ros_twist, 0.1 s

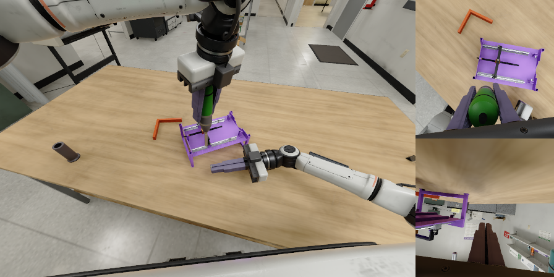R 395 -52 80, 0 98 -18, -100 0 0, 2. L 460 -23 282, 18 12 -98, 57 -82 0, 36. Base. Head -5 50. Camera 147 -7 541, 64 -6 -76, -9 -100 0

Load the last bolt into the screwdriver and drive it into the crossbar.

right_twist: {linear: {x: -0.001, y: 0.008, z: -0.001}, angular: {x: 0.00, y: 0.00, z: 0.00}}
right_gripper: {position: 0.000}
left_twist: {linear: {x: -0.139, y: 0.005, z: -0.074}, angular: {x: 0.01, y: 0.00, z: 0.83}}
left_gripper: {position: 0.000}
cmd_vel: {linear: {x: 0.000, y: 0.000}, angular: {z: 0.00}}
head: {pan: 0.00, tilt: 0.00}
